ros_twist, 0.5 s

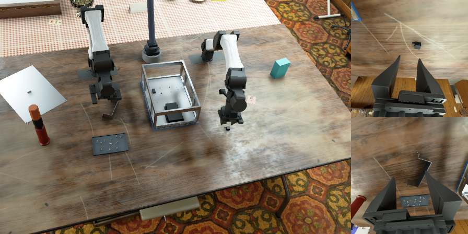R 294 -300 844, -1 0 -100, 1 100 0, 75. L 553 207 821, 31 -6 -95, 23 97 2, 44. Camera 1401 -410 2071, -58 25 -78, 29 95 9

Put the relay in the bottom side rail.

right_twist: {linear: {x: 0.000, y: 0.000, z: 0.000}, angular: {x: 0.00, y: 0.00, z: 0.00}}
right_gripper: {position: 0.075}
left_twist: {linear: {x: 0.003, y: 0.044, z: -0.048}, angular: {x: -0.04, y: -0.03, z: 0.03}}
left_gripper: {position: 0.036}
